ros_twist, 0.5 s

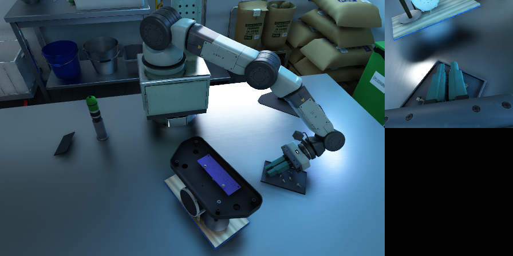R 397 276 781, 8 -88 -47, -100 -9 0, 8. Camera 883 -114 1517, -70 16 -69, 20 98 2

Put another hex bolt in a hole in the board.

twist: {linear: {x: -0.001, y: -0.009, z: 0.050}, angular: {x: 0.05, y: 0.01, z: -0.05}}
gripper: {position: 0.000}
